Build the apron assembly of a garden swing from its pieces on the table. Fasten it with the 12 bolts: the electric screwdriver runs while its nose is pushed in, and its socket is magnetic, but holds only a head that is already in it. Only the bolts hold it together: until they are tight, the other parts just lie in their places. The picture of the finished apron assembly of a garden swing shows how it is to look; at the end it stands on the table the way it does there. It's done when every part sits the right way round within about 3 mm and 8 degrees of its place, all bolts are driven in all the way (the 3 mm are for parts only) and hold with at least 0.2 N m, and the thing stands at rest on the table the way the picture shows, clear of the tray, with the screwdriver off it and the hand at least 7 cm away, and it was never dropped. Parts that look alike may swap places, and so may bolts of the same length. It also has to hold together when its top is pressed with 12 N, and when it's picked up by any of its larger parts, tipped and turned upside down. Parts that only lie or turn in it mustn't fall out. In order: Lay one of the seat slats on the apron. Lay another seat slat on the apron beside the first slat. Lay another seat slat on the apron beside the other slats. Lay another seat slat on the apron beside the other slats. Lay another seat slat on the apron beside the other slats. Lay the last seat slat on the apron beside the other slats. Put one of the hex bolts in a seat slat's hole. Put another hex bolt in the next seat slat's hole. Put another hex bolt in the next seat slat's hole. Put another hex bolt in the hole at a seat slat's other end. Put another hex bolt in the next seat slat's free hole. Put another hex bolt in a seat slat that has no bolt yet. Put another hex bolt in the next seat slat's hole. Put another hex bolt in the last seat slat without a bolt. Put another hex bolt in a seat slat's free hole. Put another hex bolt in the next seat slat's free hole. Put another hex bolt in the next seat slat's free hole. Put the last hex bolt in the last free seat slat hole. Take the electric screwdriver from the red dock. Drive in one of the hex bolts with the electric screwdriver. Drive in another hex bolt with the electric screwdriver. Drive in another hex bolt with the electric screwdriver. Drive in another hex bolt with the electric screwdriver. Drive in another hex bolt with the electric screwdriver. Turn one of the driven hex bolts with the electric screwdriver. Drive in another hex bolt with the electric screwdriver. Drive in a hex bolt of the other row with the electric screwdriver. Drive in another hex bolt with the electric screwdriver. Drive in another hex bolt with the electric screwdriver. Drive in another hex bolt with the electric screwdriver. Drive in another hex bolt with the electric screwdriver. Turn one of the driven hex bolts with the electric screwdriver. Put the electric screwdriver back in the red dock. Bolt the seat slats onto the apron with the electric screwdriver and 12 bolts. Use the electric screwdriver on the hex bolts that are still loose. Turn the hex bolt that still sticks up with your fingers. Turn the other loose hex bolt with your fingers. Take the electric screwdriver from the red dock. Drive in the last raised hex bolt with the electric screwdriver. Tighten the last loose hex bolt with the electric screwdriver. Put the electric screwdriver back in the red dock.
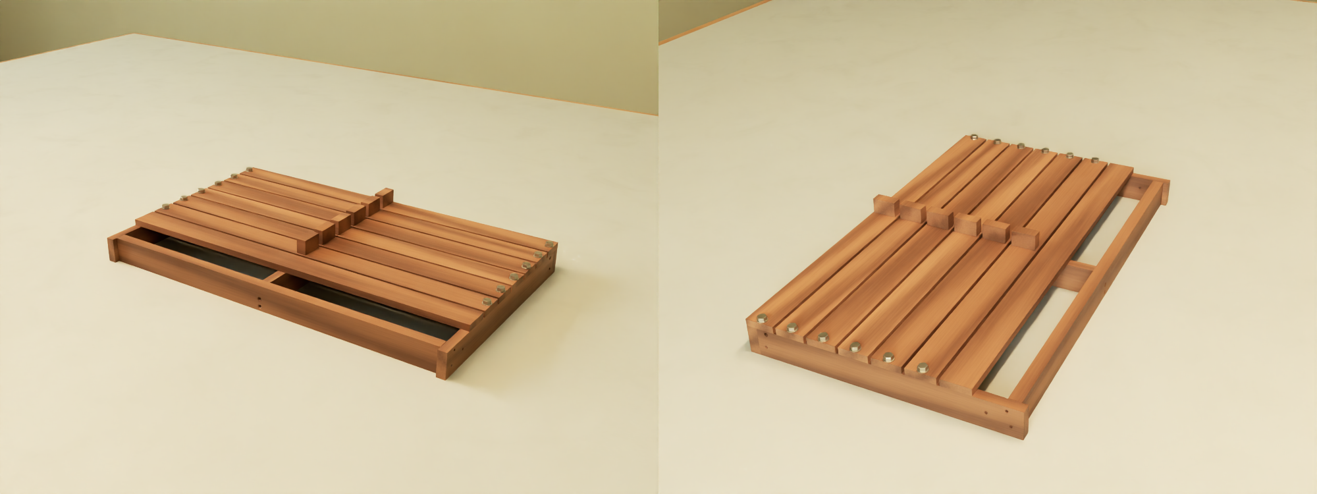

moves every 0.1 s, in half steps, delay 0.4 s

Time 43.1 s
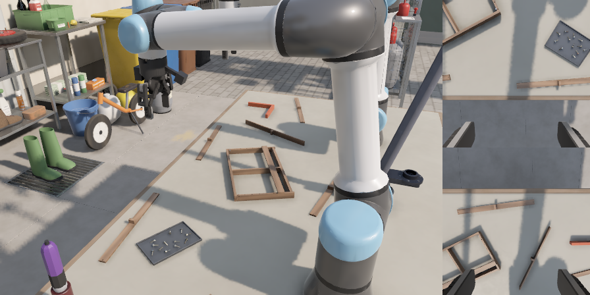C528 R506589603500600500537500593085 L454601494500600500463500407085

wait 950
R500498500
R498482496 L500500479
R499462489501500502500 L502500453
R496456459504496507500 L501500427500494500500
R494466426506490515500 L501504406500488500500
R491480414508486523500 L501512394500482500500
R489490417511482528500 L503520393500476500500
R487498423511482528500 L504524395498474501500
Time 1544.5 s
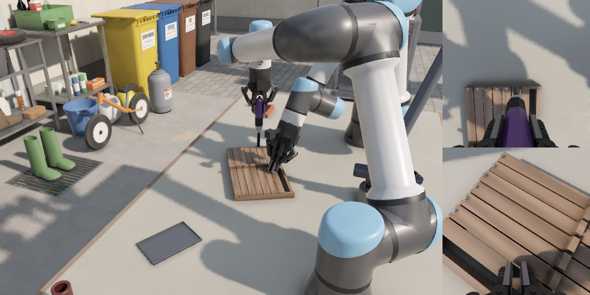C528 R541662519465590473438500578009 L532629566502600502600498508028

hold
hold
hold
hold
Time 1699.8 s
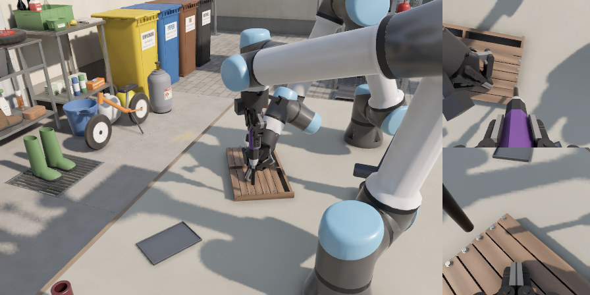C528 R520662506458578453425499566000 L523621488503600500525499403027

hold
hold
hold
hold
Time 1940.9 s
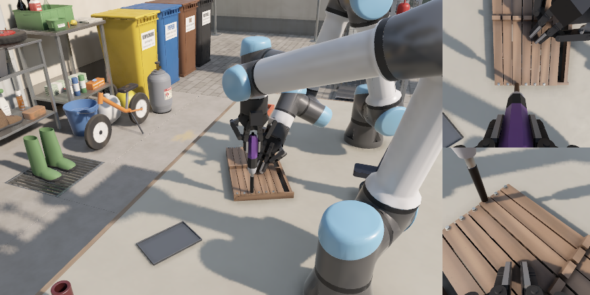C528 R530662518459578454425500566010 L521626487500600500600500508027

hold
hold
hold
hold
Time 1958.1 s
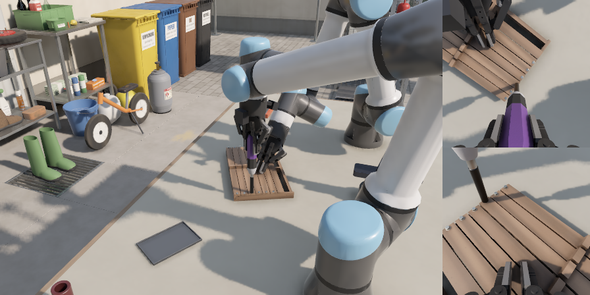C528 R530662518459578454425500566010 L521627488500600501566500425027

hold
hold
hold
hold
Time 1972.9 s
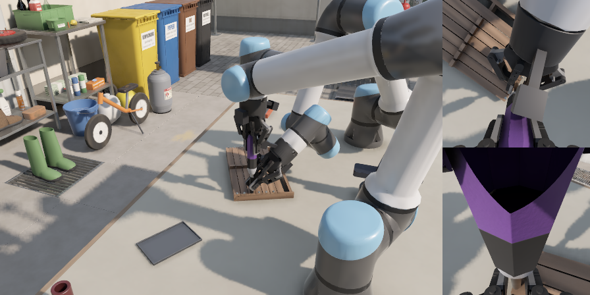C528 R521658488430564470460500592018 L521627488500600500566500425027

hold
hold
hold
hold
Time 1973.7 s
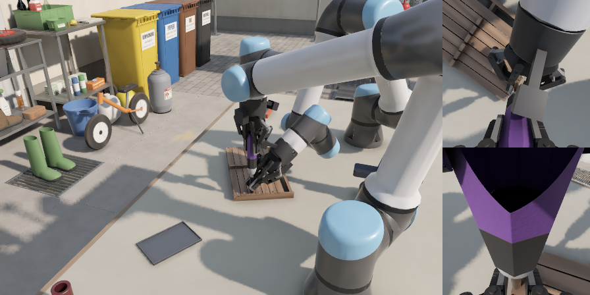C528 R521658488430564470460500592018 L521627488500600500566500425027

hold
hold
hold
hold
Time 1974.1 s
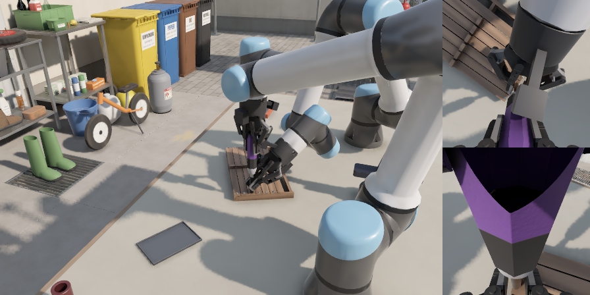C528 R521658488430564470460500592018 L521627488500600500566500425027

hold
hold
hold
hold
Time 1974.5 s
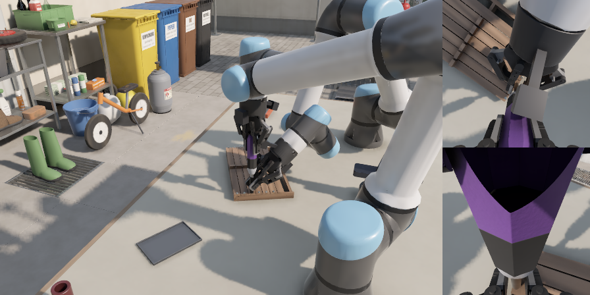C528 R521658488430564470460500592018 L521627488500600500566500425027

hold
hold
hold
hold
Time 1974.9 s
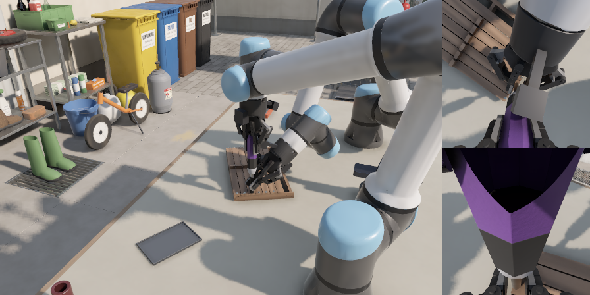C528 R521658488430564470460500592018 L521627488500600500566500425027

hold
hold
hold
hold
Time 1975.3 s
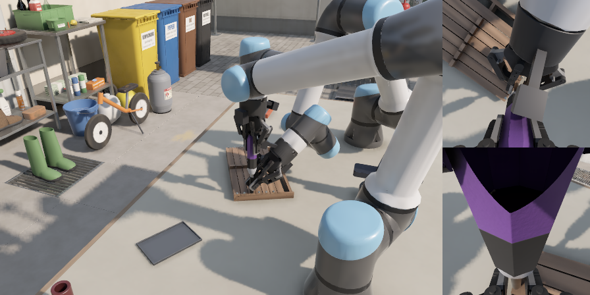C528 R521658488430564470460500592018 L521627488500600500566500425027

hold
hold
hold
hold
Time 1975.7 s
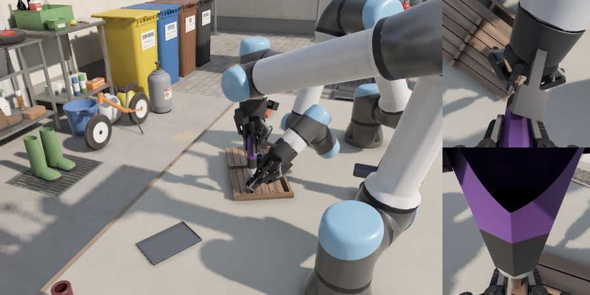C528 R521658488430564470460500592018 L521627488500600500566500425027

hold
hold
hold
hold
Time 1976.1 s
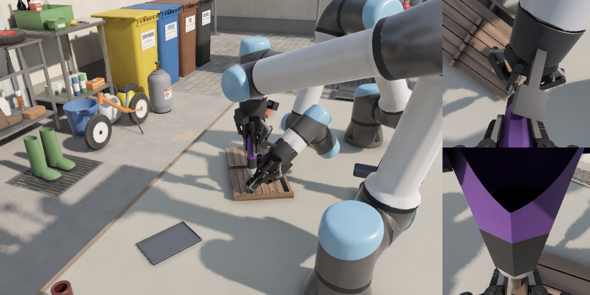C528 R521658488430564470460500592018 L521627488500600500566500425027

hold
hold
hold
hold
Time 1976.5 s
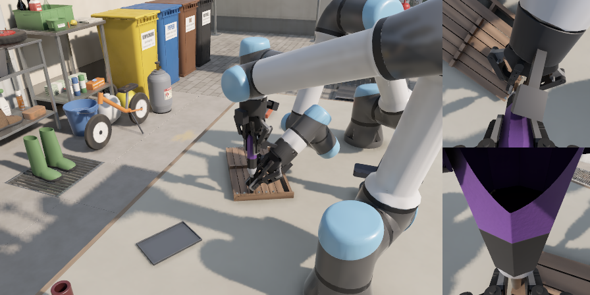C528 R521658488430564470460500592018 L521627488500600500566500425027

hold
hold
hold
hold
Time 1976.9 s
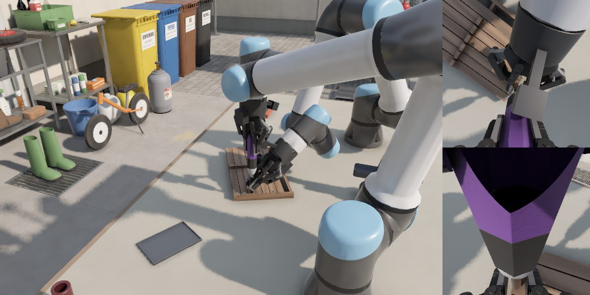C528 R521658488430564470460500592018 L521627488500600500566500425027

hold
hold
hold
hold
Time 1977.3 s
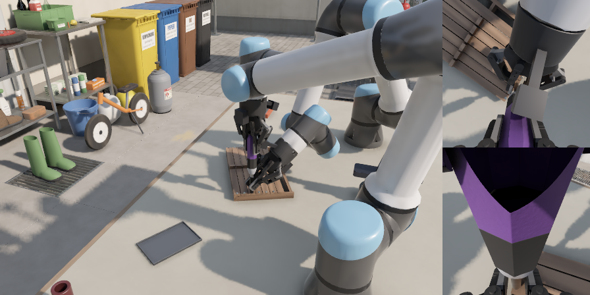C528 R521658488430564470460500592018 L521627488500600500566500425027

hold
hold
hold
hold
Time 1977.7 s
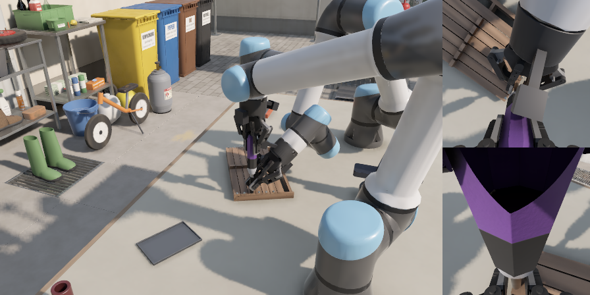C528 R521658488430564470460500592018 L521627488500600500566500425027

hold
hold
hold
hold
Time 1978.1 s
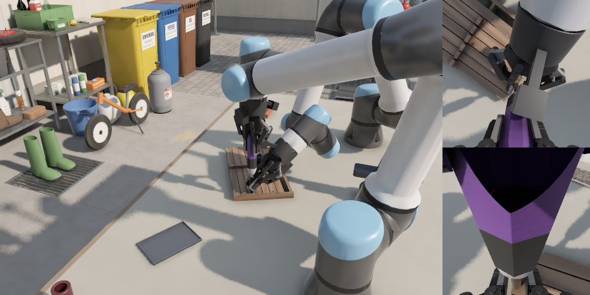C528 R521658488430564470460500592018 L521627488500600500566500425027

hold
hold
hold
hold
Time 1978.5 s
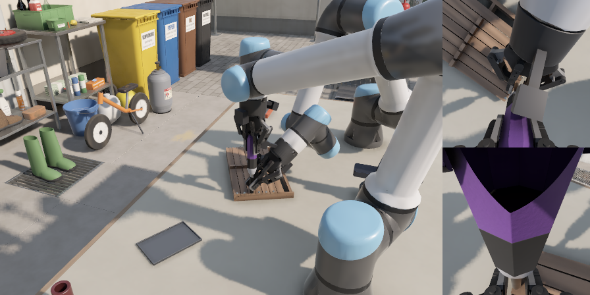C528 R521658488430564470460500592018 L521627488500600500566500425027

hold
hold
hold
hold
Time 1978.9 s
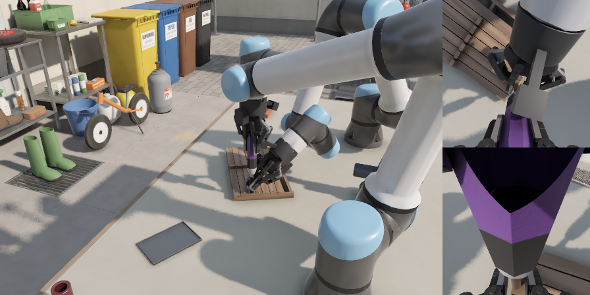C528 R521658488430564470460500592018 L521627488500600500566500425027

hold
hold
hold
hold
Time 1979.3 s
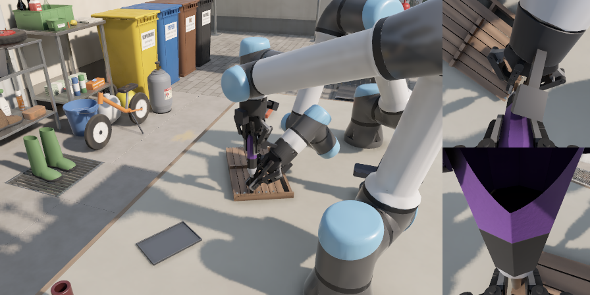C528 R521658488430564470460500592018 L521627488500600500566500425027

hold
R500500500500500500482
hold
hold
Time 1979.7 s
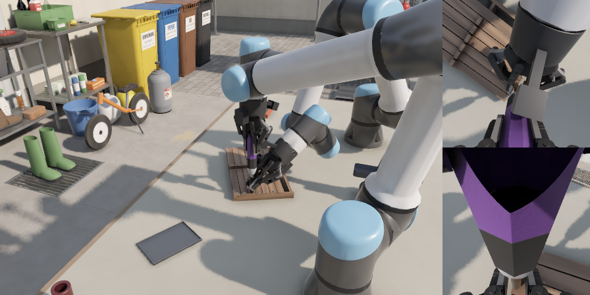C528 R521658488430564470460500592018 L521627488500600500566500425027

hold
hold
hold
hold
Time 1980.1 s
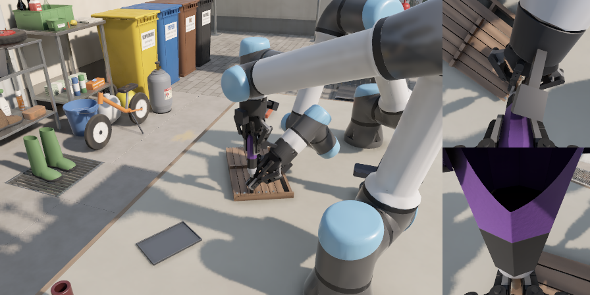C528 R521658488430564470461500592010 L521627488500600500566500425027

hold
hold
hold
hold
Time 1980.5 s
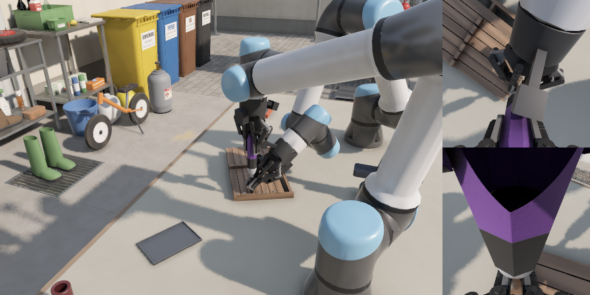C528 R521658488430564470460500592010 L521627488500600500566500425027

hold
hold
R500500500500492500500
R500500500500478500500
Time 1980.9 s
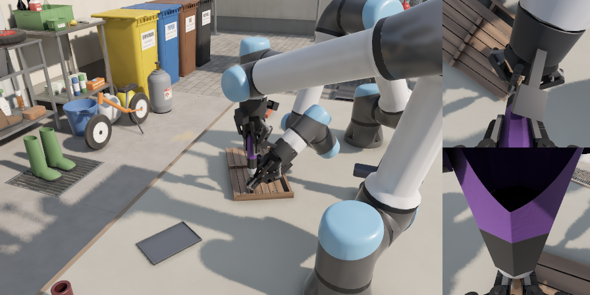C528 R521658488430564470460500592010 L521627488500600500566500425027

R500500500500474500500
hold
hold
hold
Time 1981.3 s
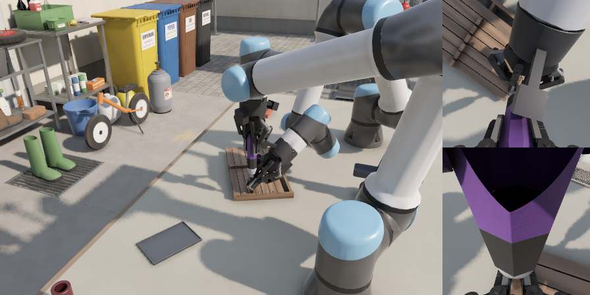C528 R521658488431564467456500590010 L521627488500600500566500425027

hold
hold
hold
hold
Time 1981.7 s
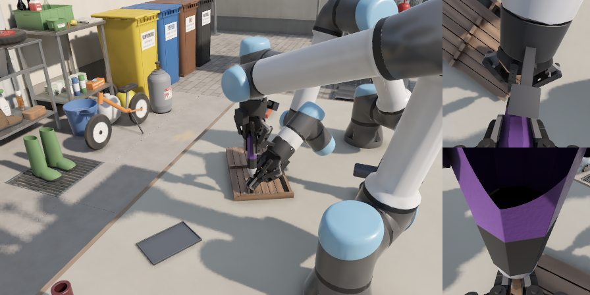C528 R521658488434564461448500586010 L521627488500600500566500425027

hold
hold
R500500500500498500500
R500500500500488500500
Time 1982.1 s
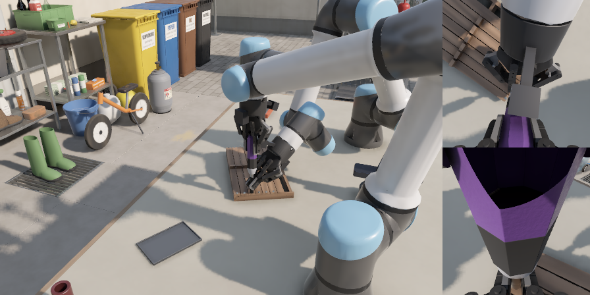C528 R521658488434564461448500586010 L521627488500600500566500425027

R500500500500474500500
R500500500500476500500
hold
hold
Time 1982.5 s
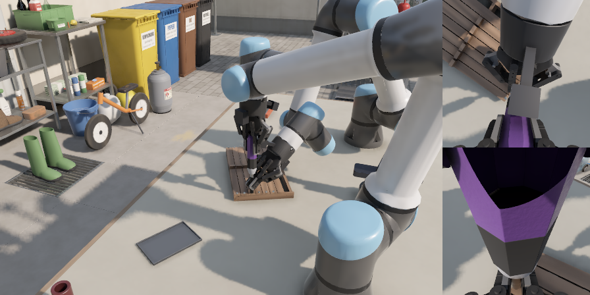C528 R521658488435564460447500585010 L521627488500600500566500425027

hold
hold
hold
hold
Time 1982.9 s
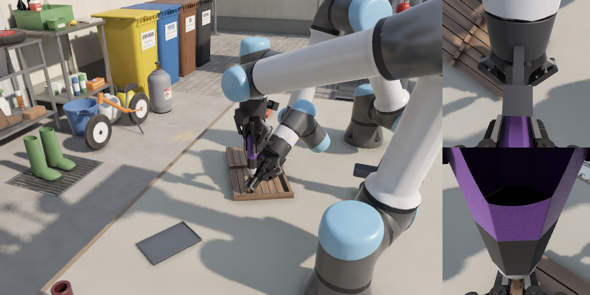C528 R521658488441564452437500577010 L521627488500600500566500425027

hold
hold
hold
R500500500500498500500
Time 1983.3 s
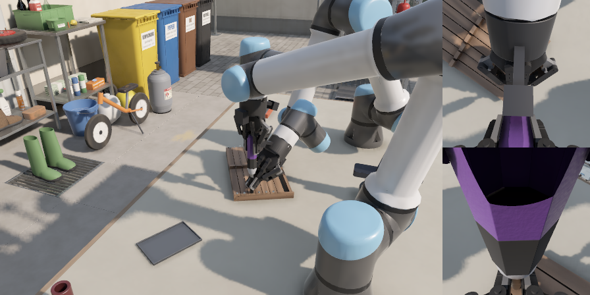C528 R521658488441564452437500577010 L521627488500600500566500425027

R500500500500486500500
R500500500500474500500
R500500500500478500500
hold
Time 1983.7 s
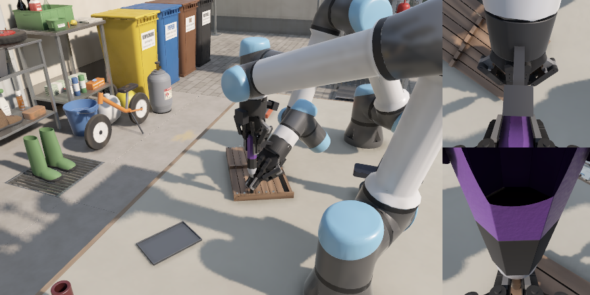C528 R521658488441564452437500577010 L521627488500600500566500425027

hold
hold
hold
hold
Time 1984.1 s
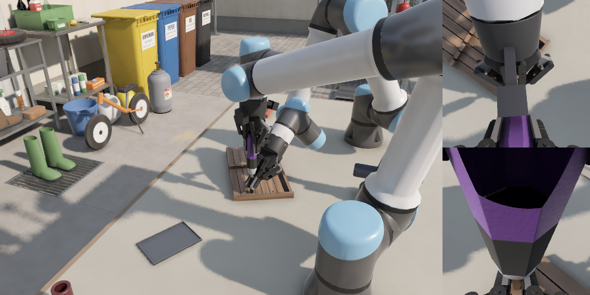C528 R521658488448564444426500568010 L521627488500600500566500425027

hold
hold
hold
hold
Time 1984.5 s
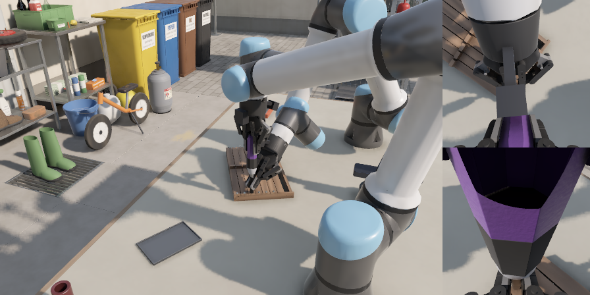C528 R521658488448564444427500568010 L521627488500600500566500425027

hold
hold
hold
hold
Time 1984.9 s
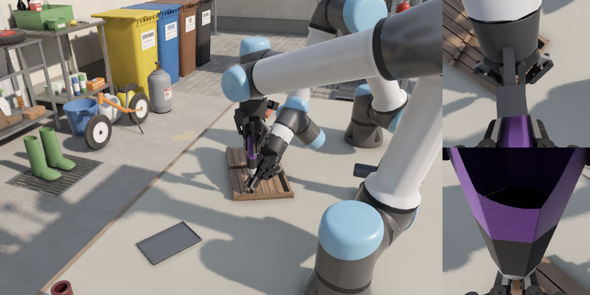C528 R521658488448564444427500568010 L521627488500600500566500425027

hold
hold
hold
hold
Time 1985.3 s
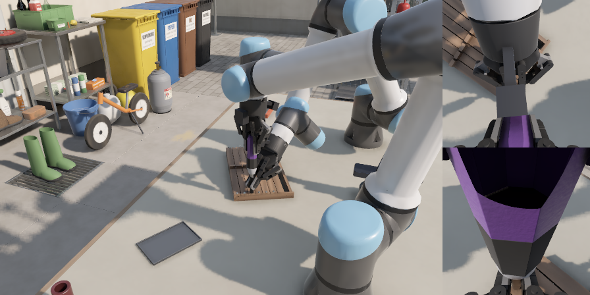C528 R521658488448564444427500568010 L521627488500600500566500425027

hold
hold
hold
hold
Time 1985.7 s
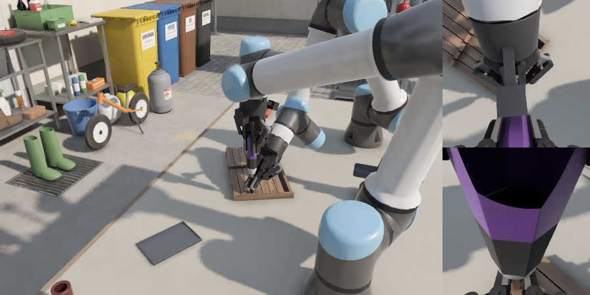C528 R521658488448564444427500568010 L521627488500600500566500425027

hold
hold
hold
hold
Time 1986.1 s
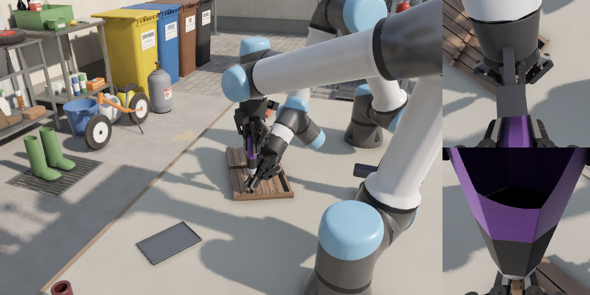C528 R521658488448564444427500568010 L521627488500600500566500425027

hold
hold
hold
hold
